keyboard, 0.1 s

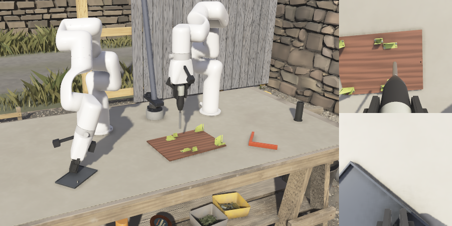R -378 729 1291, -33 94 -9, -25 0 97, 9. L 51 485 1509, 0 100 -1, -91 0 -42, 34. Camera 765, 0 36 93, 100 -1 0

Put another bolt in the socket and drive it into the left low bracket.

R> f1 s1 L> x14
